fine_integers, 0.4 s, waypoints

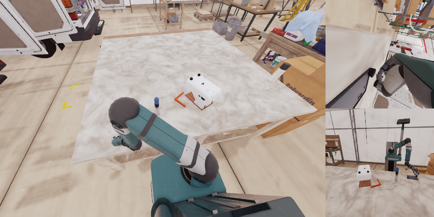R 379 430 35, 82 20 -53, -27 96 -6, 0, tips 19 41 106, 19 54 107, 7 45 63. Base. Camera 13 161 800, 59 -10 -80, -17 -99 0
37868,42970,3467,-3314,21088,994,0,1851,4098,10569,1947,5359,10722,663,4510,6266,0,0,0

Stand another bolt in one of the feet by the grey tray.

37686,43081,3393,-3907,19067,1312,0,1893,4373,10442,1948,5123,10594,661,4530,6324,-2,3,-1
